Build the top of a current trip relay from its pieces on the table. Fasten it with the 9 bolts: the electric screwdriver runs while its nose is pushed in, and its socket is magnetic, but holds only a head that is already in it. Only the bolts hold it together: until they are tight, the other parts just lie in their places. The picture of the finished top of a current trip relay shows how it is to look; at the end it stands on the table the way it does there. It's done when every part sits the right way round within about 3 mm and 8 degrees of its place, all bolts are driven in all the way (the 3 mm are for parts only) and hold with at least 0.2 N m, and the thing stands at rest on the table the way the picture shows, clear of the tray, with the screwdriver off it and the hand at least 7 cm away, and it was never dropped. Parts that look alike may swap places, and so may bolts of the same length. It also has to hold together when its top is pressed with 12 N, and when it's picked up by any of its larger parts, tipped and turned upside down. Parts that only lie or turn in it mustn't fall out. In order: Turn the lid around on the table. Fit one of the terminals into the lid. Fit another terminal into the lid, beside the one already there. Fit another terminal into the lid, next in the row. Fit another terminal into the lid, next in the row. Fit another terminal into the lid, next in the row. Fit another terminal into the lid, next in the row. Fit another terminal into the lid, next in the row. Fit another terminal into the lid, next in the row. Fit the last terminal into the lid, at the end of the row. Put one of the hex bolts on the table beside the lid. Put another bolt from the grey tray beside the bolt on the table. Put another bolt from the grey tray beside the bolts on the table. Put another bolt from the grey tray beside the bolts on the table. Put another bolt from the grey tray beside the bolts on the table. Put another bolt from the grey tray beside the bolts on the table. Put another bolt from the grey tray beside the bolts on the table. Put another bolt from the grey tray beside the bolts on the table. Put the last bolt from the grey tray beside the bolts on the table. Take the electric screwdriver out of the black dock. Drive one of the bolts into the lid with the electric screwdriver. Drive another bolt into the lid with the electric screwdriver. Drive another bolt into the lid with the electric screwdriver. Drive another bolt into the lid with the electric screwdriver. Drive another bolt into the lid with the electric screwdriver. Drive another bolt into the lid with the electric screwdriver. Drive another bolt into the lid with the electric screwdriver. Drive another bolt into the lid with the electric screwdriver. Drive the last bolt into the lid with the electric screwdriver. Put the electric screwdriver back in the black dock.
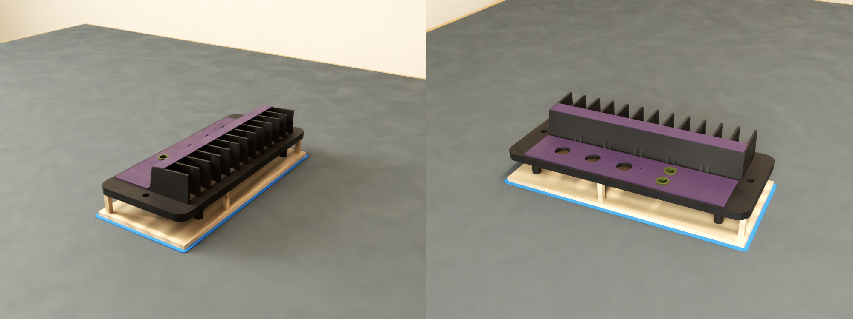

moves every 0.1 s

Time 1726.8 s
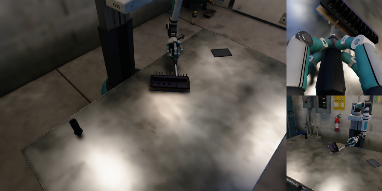C549 R556720533506546411404528508026t500478643i517494644m509517643r484517644l477491644e554589589

R499497498t497524484r519466470
R499498498t497524484
Rt497524484l537515470
Rt497524484m487474479
Rt497524484
Rt497524484
Rt497524484
Rt497524484
Rt497524484
Rt497524484
Rt497524484
Rt497524484
Rt497524484
Rt497524484
Rt497524484
Rt497524484
Rt497524484
Rt497524484
Rt497524484
Rt497524484
Rt497524484
Rt497524484
Rt497524484
Rt497524484
Rt497524484
Rt497524484
Rt497524484m487473479
Rt497524484
Rt497524484
Rt497524484
Rt497524484
Rt497524484
Rt497524484
Rt497524484
Rt497524484
Rt497524484
Rt497524484
Rt497524484
Rt497524484
Rt497524484
Rt497524484
Rt497524484
Rt497524484
Rt497524484
Rt497524484
Rt497524484
R499499500t497524484
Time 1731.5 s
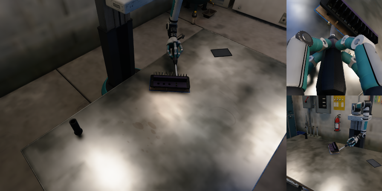C549 R556720533506546411404528508026t500478643i517494644m509517643r484517644l477491644e554589588

R499500502t497524484
R498499504500500500500t497524484i472511477
R498497506501500500500t497524484
R498493507503500500500t497524484r519465469
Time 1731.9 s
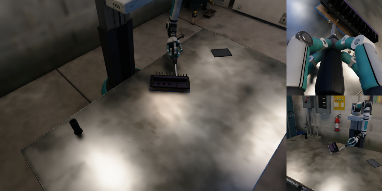C549 R556720535506547412404527509026t500478643i517494644m509517643r484517644l477491644e554589590

R499489509505500500500t497524484
R498487508506500500500t497524484r519466470
R498488506506500500500t497524484
R498492505505500500500t497524484
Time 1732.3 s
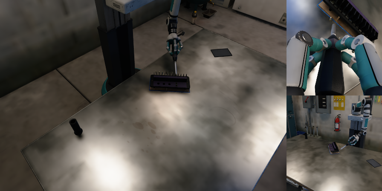C549 R556715538505555416404526511026t500478643i517494644m509517643r484517644l477491644e552580590

R499496505t497524484
R499498504t497524484r519465469
Rt497524484
Rt497524484
Rt497524484r519466470
Rt497524484
